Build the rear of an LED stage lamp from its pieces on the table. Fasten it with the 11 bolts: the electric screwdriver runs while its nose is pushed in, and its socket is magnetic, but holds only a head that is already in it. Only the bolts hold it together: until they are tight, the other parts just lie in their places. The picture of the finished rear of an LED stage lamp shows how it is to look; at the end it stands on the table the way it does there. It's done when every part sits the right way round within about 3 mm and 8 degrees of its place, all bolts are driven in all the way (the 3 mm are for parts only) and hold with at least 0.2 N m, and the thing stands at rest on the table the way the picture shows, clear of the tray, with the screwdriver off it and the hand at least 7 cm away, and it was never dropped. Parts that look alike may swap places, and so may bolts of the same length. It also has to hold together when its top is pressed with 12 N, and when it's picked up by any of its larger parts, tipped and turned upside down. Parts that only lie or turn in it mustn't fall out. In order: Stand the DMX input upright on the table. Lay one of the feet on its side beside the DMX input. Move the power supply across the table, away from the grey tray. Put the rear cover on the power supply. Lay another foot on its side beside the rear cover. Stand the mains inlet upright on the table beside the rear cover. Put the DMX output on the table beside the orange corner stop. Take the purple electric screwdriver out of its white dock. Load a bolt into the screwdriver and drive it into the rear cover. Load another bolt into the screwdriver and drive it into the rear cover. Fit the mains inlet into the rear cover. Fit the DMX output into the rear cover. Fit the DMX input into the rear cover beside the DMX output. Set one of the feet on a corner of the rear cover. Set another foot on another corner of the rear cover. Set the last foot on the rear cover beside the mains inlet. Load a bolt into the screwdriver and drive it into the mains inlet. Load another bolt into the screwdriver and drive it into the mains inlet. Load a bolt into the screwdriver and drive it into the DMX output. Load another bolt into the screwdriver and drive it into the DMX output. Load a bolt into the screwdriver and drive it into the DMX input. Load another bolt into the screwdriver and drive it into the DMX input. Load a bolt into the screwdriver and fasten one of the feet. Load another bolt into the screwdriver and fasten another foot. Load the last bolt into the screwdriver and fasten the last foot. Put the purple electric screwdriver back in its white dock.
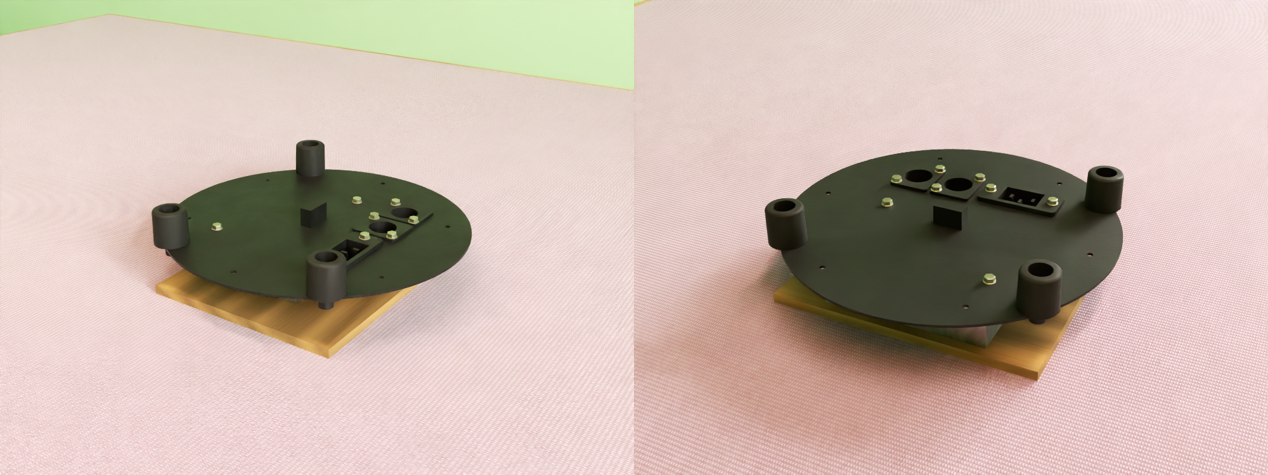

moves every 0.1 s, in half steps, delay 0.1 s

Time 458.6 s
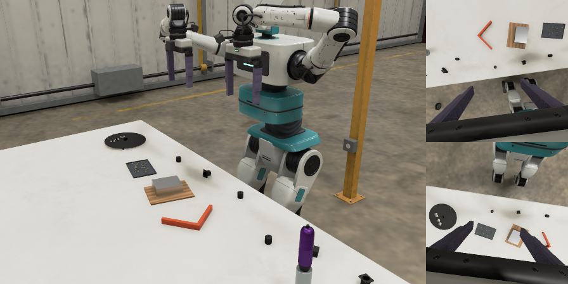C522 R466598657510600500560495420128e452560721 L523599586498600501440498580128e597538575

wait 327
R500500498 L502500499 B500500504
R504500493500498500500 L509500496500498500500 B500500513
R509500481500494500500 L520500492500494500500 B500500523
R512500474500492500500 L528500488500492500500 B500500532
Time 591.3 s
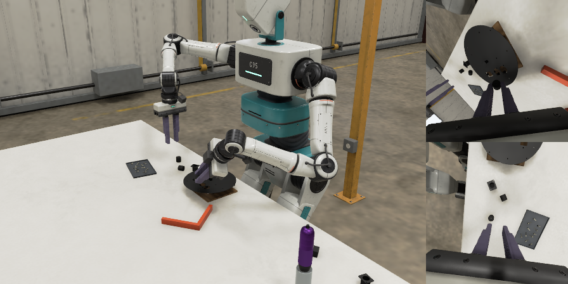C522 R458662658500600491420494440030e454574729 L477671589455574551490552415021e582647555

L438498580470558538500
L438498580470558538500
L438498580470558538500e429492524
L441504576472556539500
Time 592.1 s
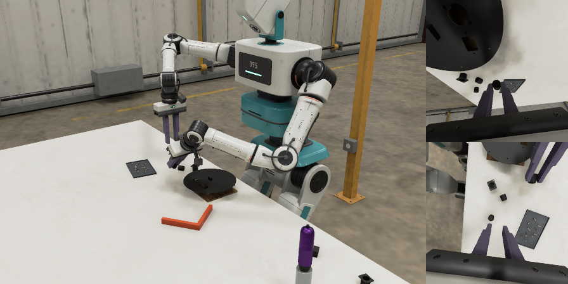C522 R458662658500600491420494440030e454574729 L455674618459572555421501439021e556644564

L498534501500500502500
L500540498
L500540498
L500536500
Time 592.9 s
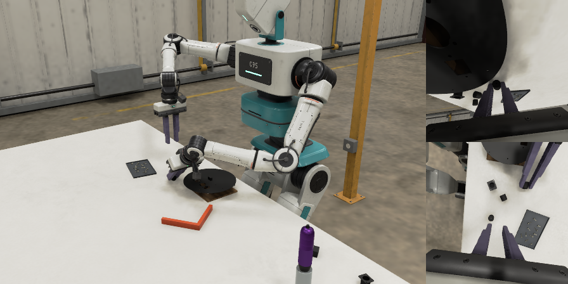C522 R458662658500600491420494440030e454574729 L455685618458572555421500439021e558646566

L500504500500500498514
hold
hold
hold
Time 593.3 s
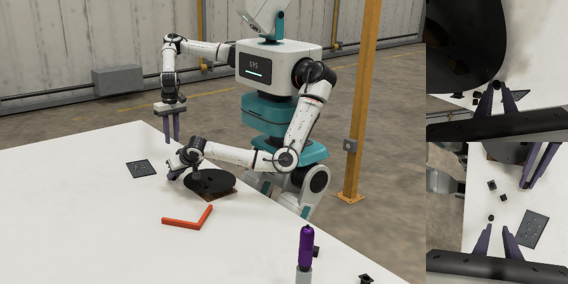C522 R458662658500600491420494440030e454574729 L455686618459572555421501439031e558646566

hold
hold
hold
hold
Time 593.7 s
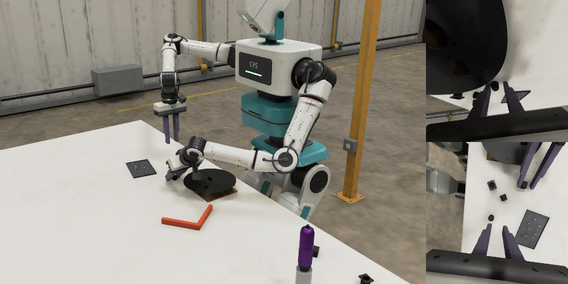C522 R458662658500600491420494440030e454574729 L455686618459572555421501439035e558646566

hold
hold
hold
hold
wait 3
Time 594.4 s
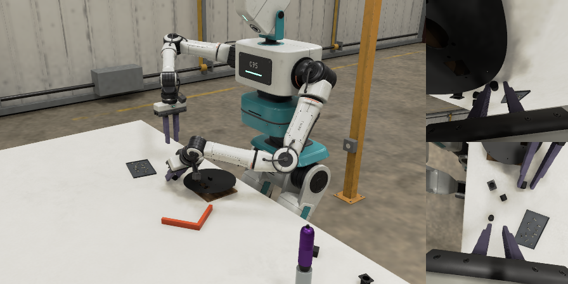C522 R458662658500600491420494440030e454574729 L455686618459572555421501439035e558646566

hold
hold
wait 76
L500498498e501504504
L503482497
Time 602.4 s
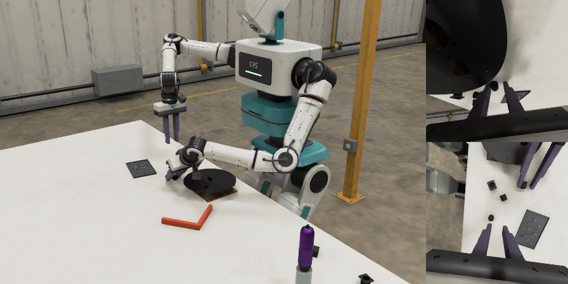C522 R458662658500600491420494440030e454574729 L455686618459572555421501439035e558646566

L506464493
L507448487
L510442484500498498531
L518446477502494492500
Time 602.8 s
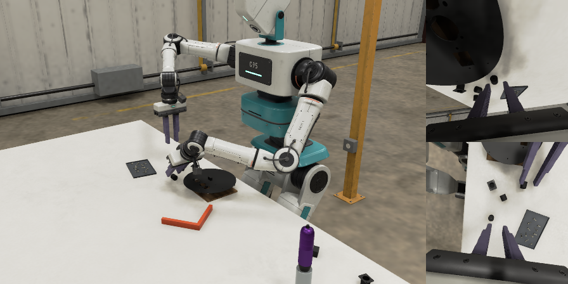C522 R458662658500600491420494440030e454574729 L456677616458572555421501439035e558644563

L531458466504484482500
L547476449508468465500e518492477
L561494432510454451500
L569502426510448447500
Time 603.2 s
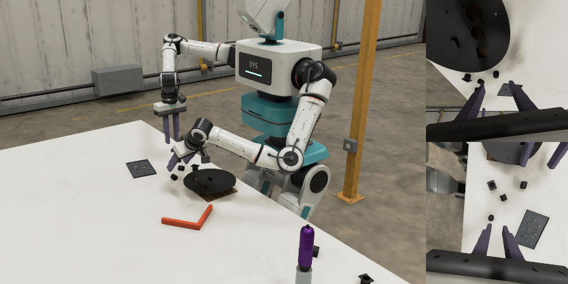C522 R458662658500600491420494440030e454574729 L464669606463578551436518426066e562642557

L571504424509446447500
L571504426506444448500e526494477
L568504428504440450500
L569506426501438451500e530484470
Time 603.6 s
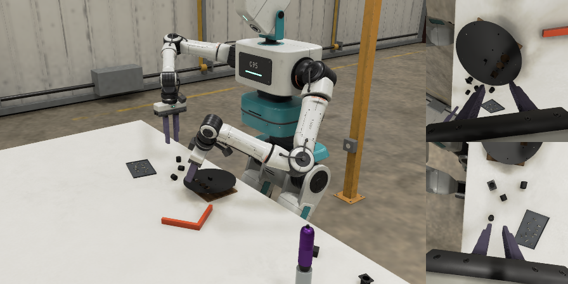C522 R458662658500600491420494440030e454574729 L482671587477588541492541409066e569641551

L569506424499438452500e537460447
L571504424496438456500e541446438
L571502424496436458500e544444443
L572502422493436459500e545446451
